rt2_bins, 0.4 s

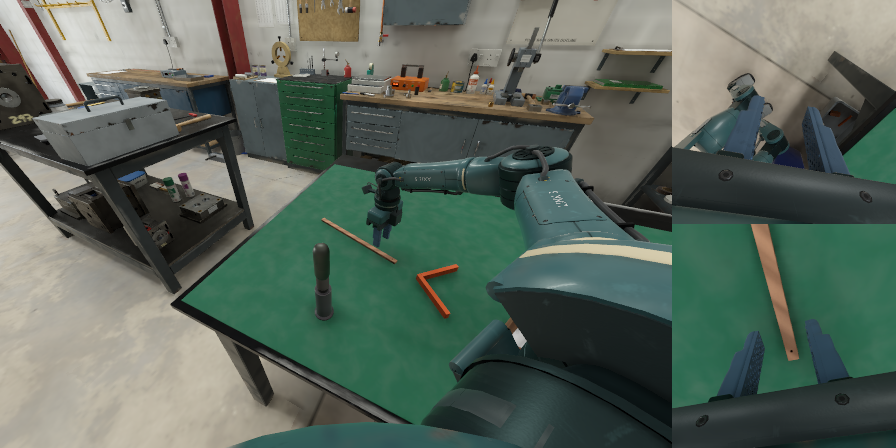R 489 -485 63, -1 0 -100, 21 -98 0, 40. L 401 289 273, 0 0 -100, 77 -64 0, 37. Base. Head -35 38. Camera 100 -49 561, 65 -45 -61, -57 -82 0

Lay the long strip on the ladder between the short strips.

0 159 135 115 127 127 128 171 128 128 128 128 128 128 170 128 128 128 128 128
